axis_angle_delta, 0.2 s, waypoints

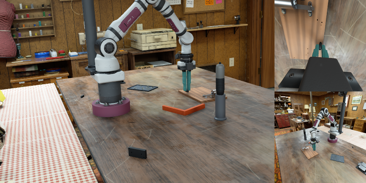R 406 56 37, -2 0 -100, -100 -1 2, 9. Camera -315 -1402 450, 29 92 -25, 95 -32 -7

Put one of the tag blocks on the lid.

position: 0.1 -0.2 -0.2; rotation: -0.58 -0.41 -0.71 0.7; gripper: 0.8
